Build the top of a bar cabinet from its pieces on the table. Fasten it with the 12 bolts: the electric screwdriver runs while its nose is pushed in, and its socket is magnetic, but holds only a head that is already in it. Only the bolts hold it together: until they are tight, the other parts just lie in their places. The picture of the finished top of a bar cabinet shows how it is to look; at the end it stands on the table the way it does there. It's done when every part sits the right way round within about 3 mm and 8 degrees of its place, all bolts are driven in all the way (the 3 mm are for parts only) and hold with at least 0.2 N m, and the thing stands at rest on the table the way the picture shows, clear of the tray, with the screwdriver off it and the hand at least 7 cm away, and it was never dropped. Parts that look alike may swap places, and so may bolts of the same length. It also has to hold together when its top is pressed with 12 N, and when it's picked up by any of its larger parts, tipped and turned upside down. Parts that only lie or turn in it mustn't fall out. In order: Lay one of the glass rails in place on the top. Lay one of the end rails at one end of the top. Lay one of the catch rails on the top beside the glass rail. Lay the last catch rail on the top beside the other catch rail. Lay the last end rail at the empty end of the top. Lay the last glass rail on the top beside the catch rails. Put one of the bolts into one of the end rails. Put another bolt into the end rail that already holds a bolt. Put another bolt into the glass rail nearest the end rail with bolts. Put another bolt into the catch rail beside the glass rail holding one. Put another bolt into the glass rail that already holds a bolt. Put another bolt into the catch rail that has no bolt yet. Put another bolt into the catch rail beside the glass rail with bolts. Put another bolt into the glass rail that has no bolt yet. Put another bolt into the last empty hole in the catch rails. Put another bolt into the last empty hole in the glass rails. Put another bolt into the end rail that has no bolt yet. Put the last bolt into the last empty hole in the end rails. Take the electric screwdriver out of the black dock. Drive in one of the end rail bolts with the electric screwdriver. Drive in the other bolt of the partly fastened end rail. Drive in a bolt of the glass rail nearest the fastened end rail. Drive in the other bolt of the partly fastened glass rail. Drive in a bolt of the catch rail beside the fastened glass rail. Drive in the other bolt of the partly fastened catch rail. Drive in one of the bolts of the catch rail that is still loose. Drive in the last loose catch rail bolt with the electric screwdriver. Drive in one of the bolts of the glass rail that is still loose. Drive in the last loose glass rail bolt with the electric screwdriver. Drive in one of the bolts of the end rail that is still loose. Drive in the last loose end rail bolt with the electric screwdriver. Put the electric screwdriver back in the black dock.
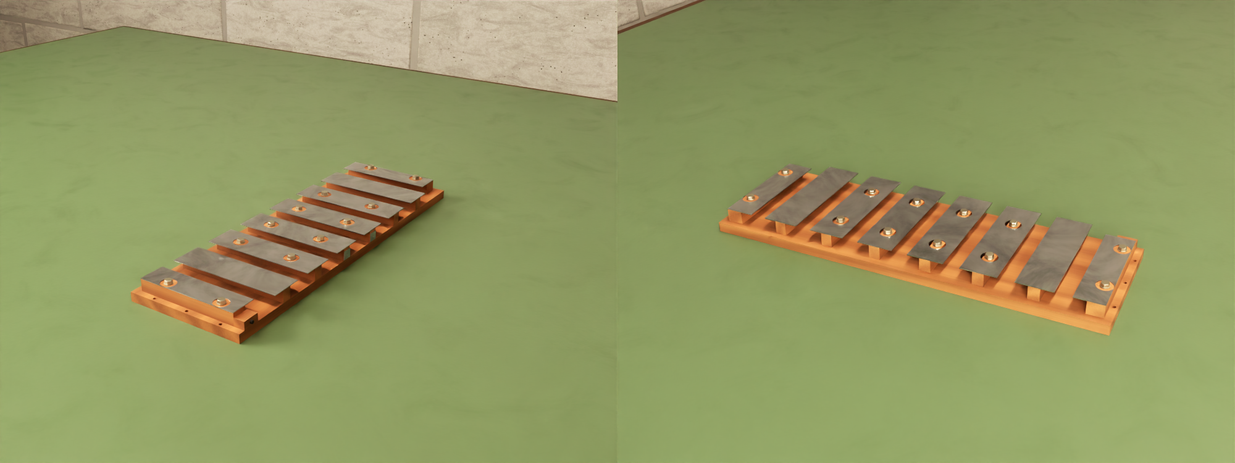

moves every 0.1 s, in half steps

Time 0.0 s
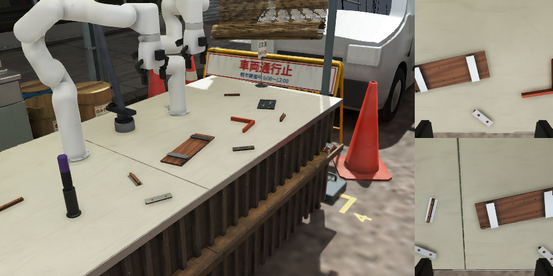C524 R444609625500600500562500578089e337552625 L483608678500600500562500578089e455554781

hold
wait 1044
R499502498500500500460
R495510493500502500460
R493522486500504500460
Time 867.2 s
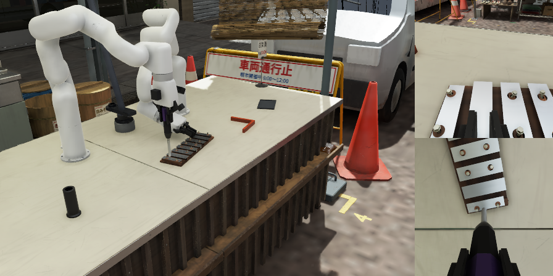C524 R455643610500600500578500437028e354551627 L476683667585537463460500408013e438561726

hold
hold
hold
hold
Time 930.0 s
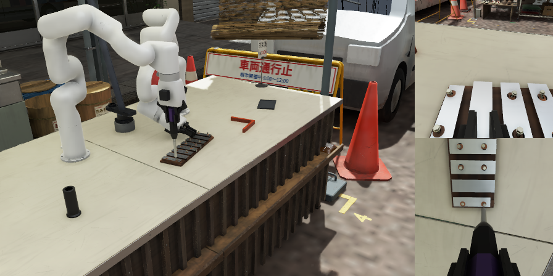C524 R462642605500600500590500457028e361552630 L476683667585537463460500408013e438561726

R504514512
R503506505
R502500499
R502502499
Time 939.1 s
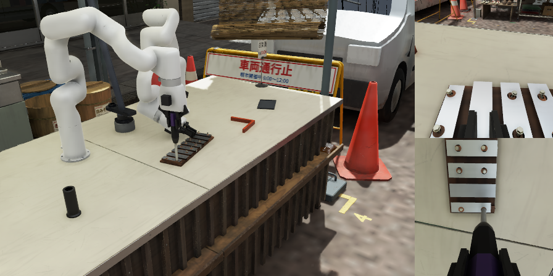C524 R463647607500600500590500457028e364552629 L476683667585537463460500408013e438561726

hold
R498512501
hold
hold
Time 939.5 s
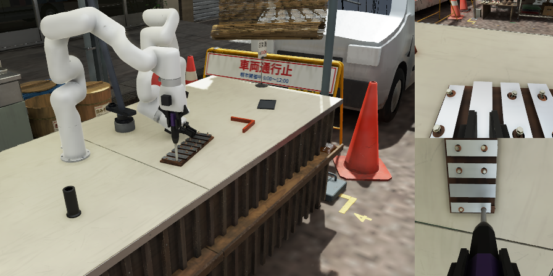C524 R463647607500600500590500457028e364552629 L476683667585537463460500408013e438561726

R497514499
hold
hold
hold
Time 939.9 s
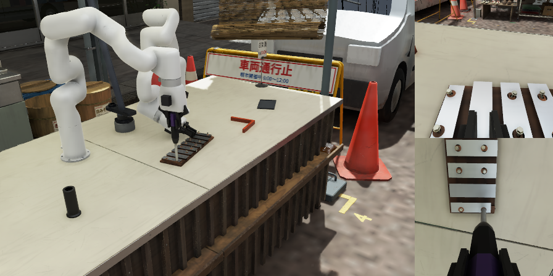C524 R463647607500600500590500457028e364552629 L476683667585537463460500408013e438561726

hold
hold
hold
R498512501
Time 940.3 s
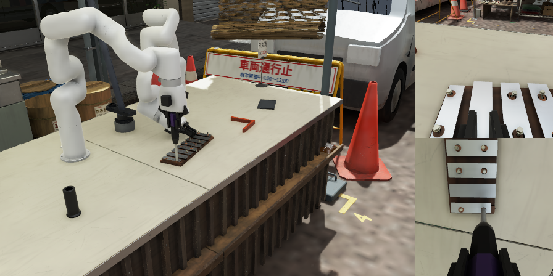C524 R463647607500600500590500457028e364552629 L476683667585537463460500408013e438561726

hold
R498514501
hold
hold
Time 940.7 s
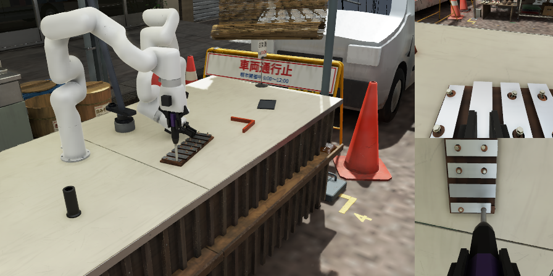C524 R463647607500600500590500457028e364552629 L476683667585537463460500408013e438561726

hold
hold
hold
hold
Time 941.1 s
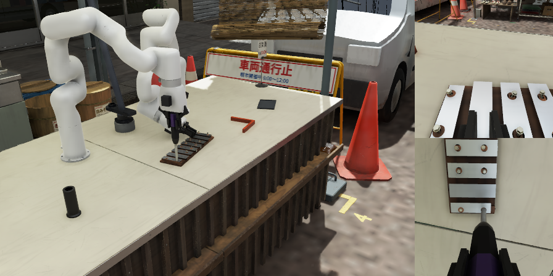C524 R463647607500600500590500457028e364552629 L476683667585537463460500408013e438561726

hold
hold
hold
hold
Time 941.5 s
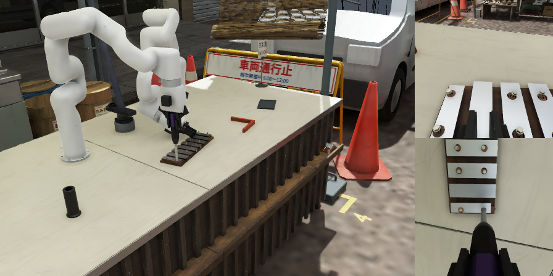C524 R463647607500600500590500457028e364552629 L476683667585537463460500408013e438561726

hold
R497514499
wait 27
R498510501
R498502501
R498490501
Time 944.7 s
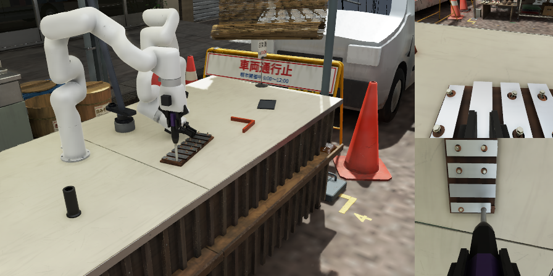C524 R463647607500600500590500457028e363552629 L476683667585537463460500408013e438561726

R498476501
R500462500
R505462507
R510482518
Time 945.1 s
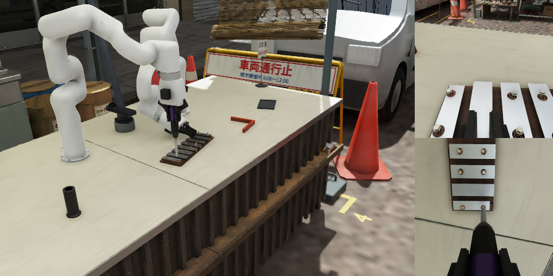C524 R463641608500600500590500457028e361552630 L476683667585537463460500408013e438561726

R517498539
R526496552
R531496559
R531500559
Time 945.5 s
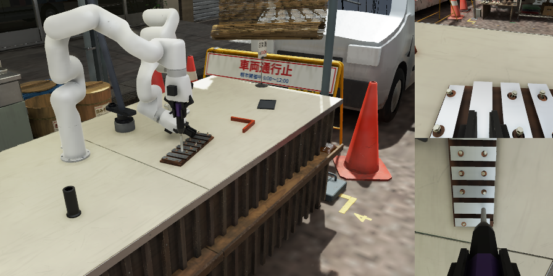C524 R468641619500600500590500457028e365552630 L476683667585537463460500408013e438561726

R523504545
R514504527
R505504511
hold
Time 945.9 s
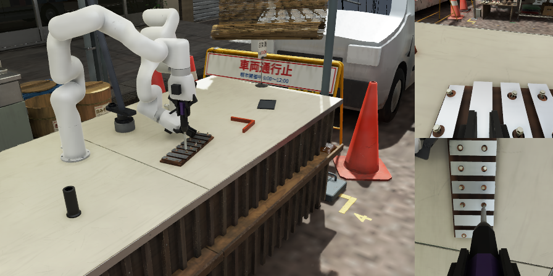C524 R471642624500600500590500457028e367553631 L476683667585537463460500408013e438561726

hold
hold
hold
hold
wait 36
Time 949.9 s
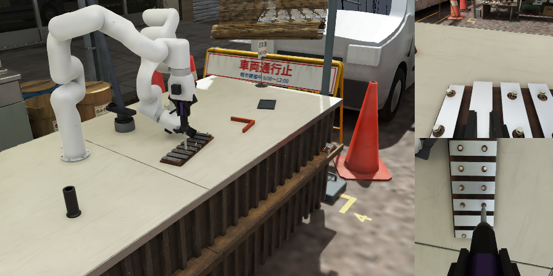C524 R471642624500600500590500457028e367553631 L476683667585537463460500408013e438561726

hold
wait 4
R500498500500502500500
R500498500500504500500
R499498498500512500500
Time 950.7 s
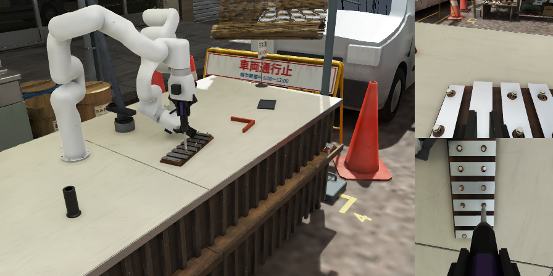C524 R471642624500600500589500455028e367553631 L476683667585537463460500408013e438561726

R499498498500520500500
R497498499500526500500
R498498501500530500500
R498498501500534500500
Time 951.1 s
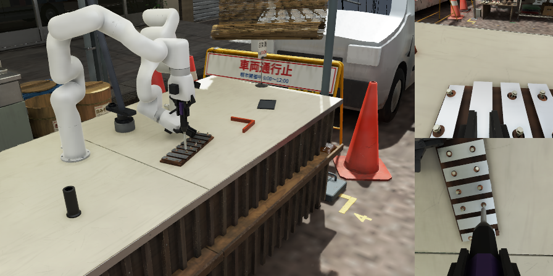C524 R470642624500600500578500437028e367553631 L476683667585537463460500408013e438561726

R498498501500534500500
R497500502500532500500
R497500502500528500500
R497500502500522500500
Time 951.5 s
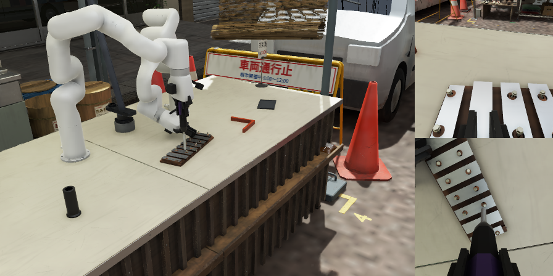C524 R470642624500600500562500421028e367553631 L476683667585537463460500408013e438561726

R498498501500514500500
R500498500500508500500
hold
hold
R500498500
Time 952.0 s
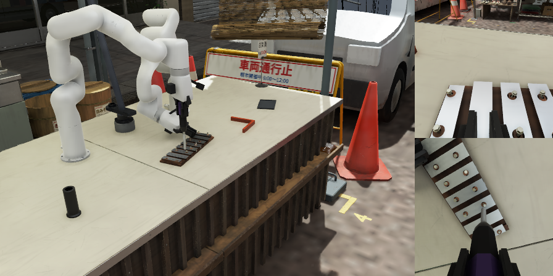C524 R470642625500600500558500418028e366553631 L476683667585537463460500408013e438561726

hold
hold
hold
hold
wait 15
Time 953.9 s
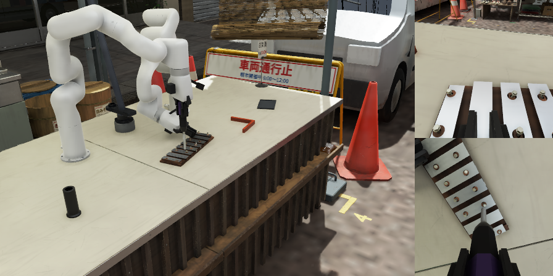C524 R470642625500600500558500418028e366553631 L476683667585537463460500408013e438561726

hold
hold
hold
hold
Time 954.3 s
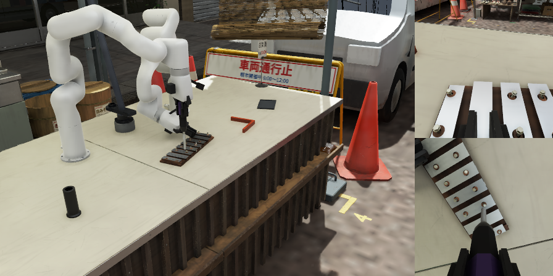C524 R470642625500600500558500418028e366553631 L476683667585537463460500408013e438561726

hold
hold
hold
hold
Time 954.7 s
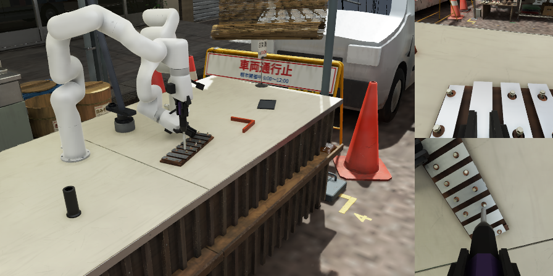C524 R470642625500600500558500418028e366553631 L476683667585537463460500408013e438561726

hold
hold
hold
hold
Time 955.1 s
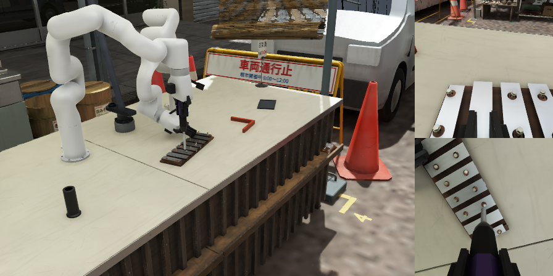C524 R470642625500600500558500418028e366553631 L476683667585537463460500408013e438561726

hold
hold
hold
hold
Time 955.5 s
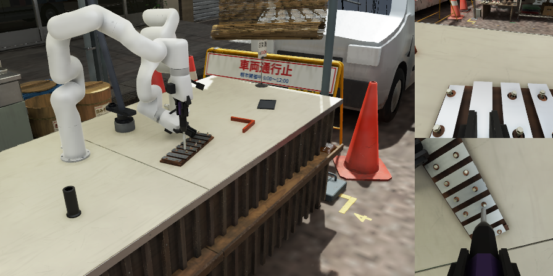C524 R470642625500600500558500418028e366553631 L476683667585537463460500408013e438561726

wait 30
R503500501
R508506504
R509510506
R506506505
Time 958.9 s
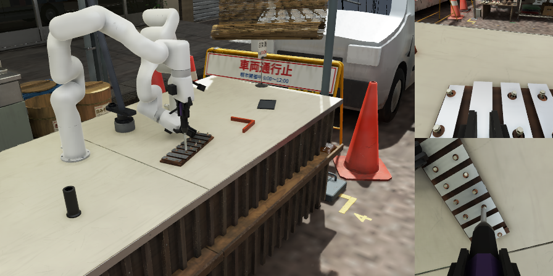C524 R471644625500600500558500418028e368553631 L476683667585537463460500408013e438561726

R503500501
R502502499
R501504497
R501502497
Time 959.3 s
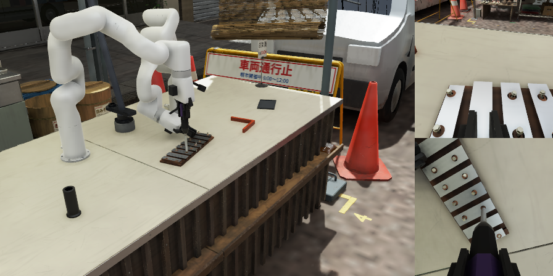C524 R471644625500600500558500418028e369553631 L476683667585537463460500408013e438561726

R501500497
R501500497
hold
R500498500
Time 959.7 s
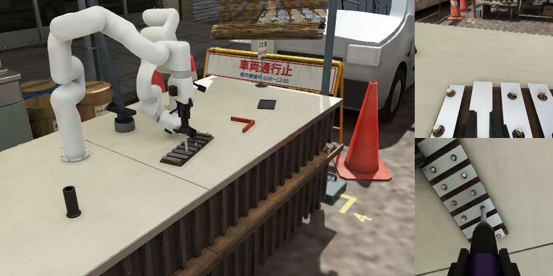C524 R471645625500600500558500418028e369553631 L476683667585537463460500408013e438561726

R499498503
R498498504
R499498506
hold
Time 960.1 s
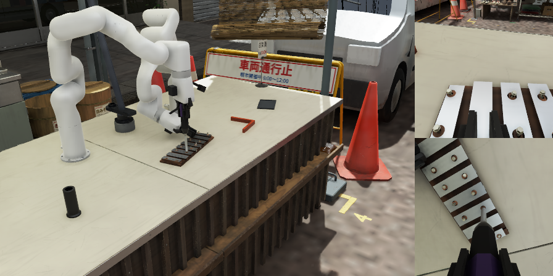C524 R471644625500600499558499418028e368553631 L476683667585537463460500408013e438561726

R501500502
R500502500
hold
R500500500
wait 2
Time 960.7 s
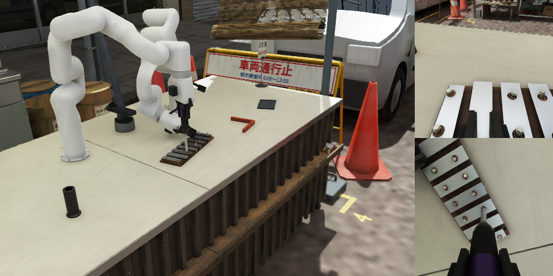C524 R471645626500600500558500418028e369553631 L476683667585537463460500408013e438561726

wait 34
R500502500
R500506500
R500510500
hold
R499510498
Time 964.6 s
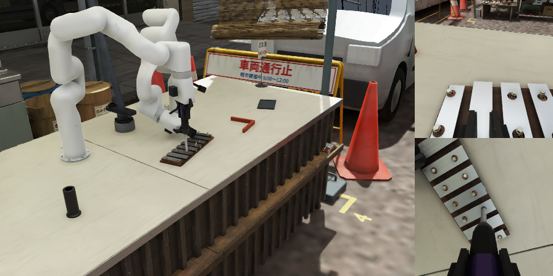C524 R471645625500600500558500418028e369553631 L476683667585537463460500408013e438561726

R499510498
R499512498
hold
R498512501
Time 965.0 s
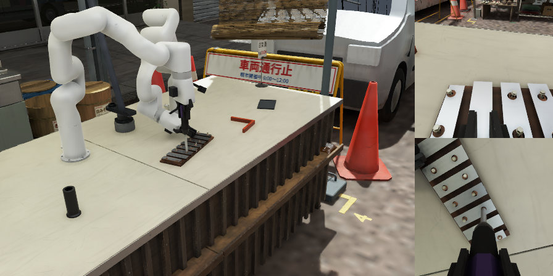C524 R471646625500600500558500418028e369554631 L476683667585537463460500408013e438561726

hold
R497512499
R497512499
R499512498
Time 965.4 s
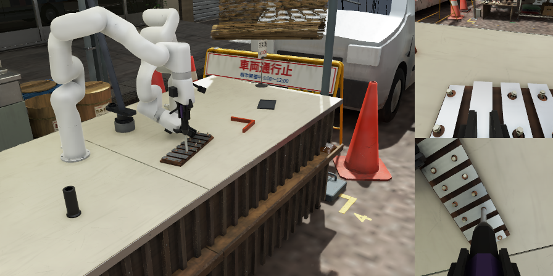C524 R471646625500600500558500418028e369554631 L476683667585537463460500408013e438561726

hold
R499512498
R497512499
R497514499
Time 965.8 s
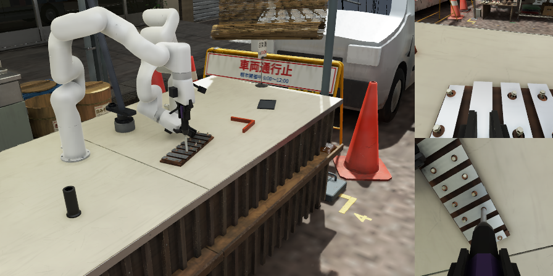C524 R471646625500600500558500418028e369554631 L476683667585537463460500408013e438561726

hold
hold
hold
hold
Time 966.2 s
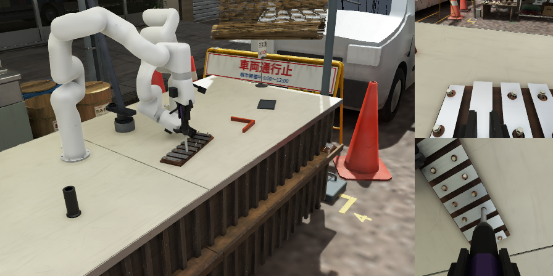C524 R471646625500600500558500418028e369554631 L476683667585537463460500408013e438561726

hold
hold
hold
R500514500
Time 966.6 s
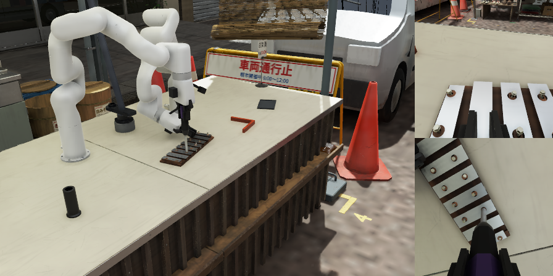C524 R471646625500600500558500418028e369554631 L476683667585537463460500408013e438561726

hold
hold
R497512499
hold
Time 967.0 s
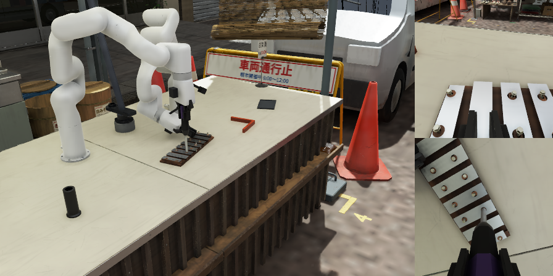C524 R472647625500600500558500418028e370554631 L476683667585537463460500408013e438561726

R497512499
hold
hold
R497514499
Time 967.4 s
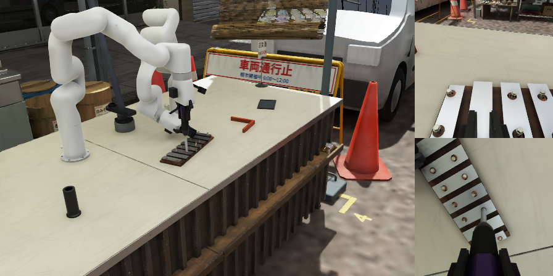C524 R471647625500600500558500418028e370554631 L476683667585537463460500408013e438561726

hold
hold
hold
hold
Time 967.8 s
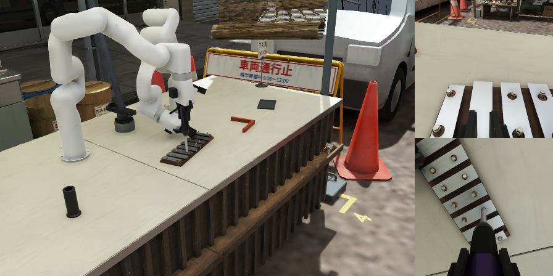C524 R471647625500600500558500418028e369554631 L476683667585537463460500408013e438561726

hold
hold
hold
hold
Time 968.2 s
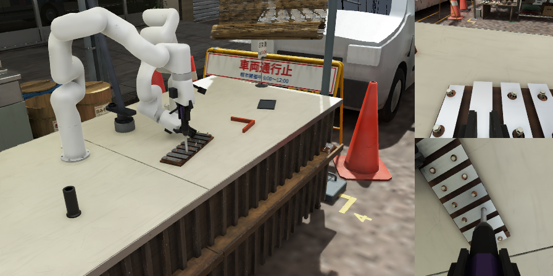C524 R471647625500600500558500418028e369554631 L476683667585537463460500408013e438561726

hold
hold
R500512500
hold
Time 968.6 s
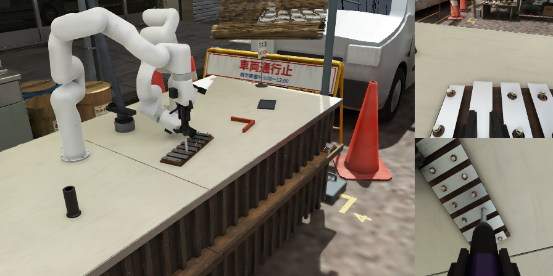C524 R472647625500600500558500418028e370554631 L476683667585537463460500408013e438561726

R499514498
R497512499
hold
hold
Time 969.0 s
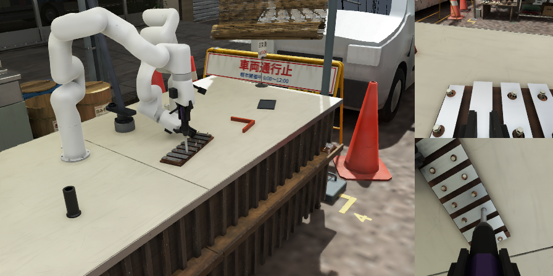C524 R471647625500600500558500418028e370554631 L476683667585537463460500408013e438561726

R500514500
hold
R497512499
R497512499
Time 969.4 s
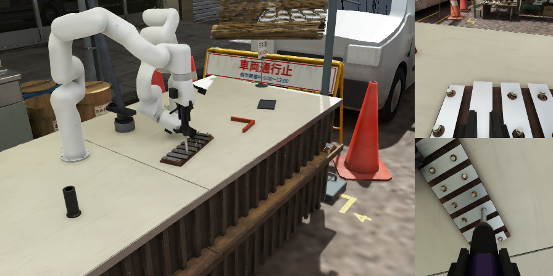C524 R471647625500600500558500418028e370554631 L476683667585537463460500408013e438561726

hold
hold
hold
R497512499
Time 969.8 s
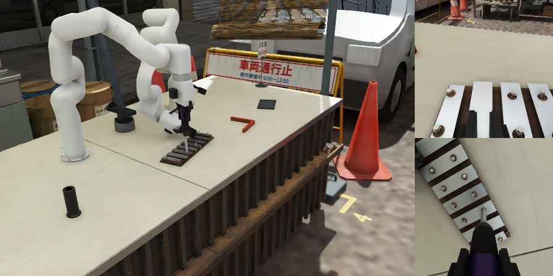C524 R471647625500600500558500418028e370554631 L476683667585537463460500408013e438561726

hold
R499514498
hold
hold
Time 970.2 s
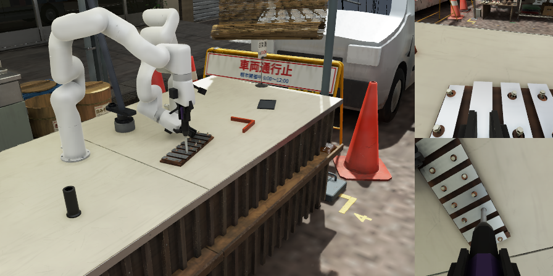C524 R472647625500600500558500418028e370554631 L476683667585537463460500408013e438561726

R497512499
hold
hold
hold
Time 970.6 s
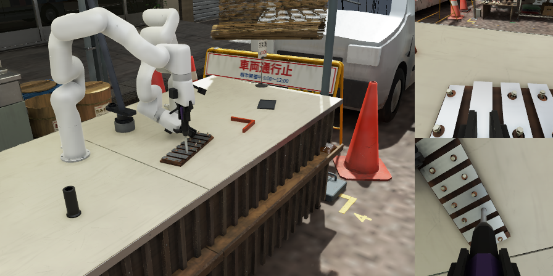C524 R471647625500600500558500418028e370554631 L476683667585537463460500408013e438561726

R499514498
hold
hold
hold
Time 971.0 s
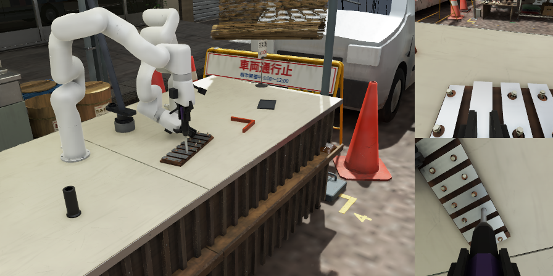C524 R472647625500600500558500418028e370554631 L476683667585537463460500408013e438561726

hold
hold
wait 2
Re499500488
hold
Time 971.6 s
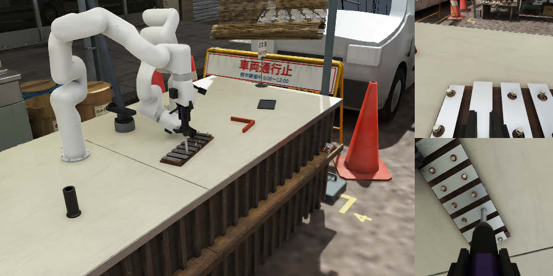C524 R472647626500600500558500418028e370554630 L476683667585537463460500408013e438561726

hold
hold
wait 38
R497512499
R497502499
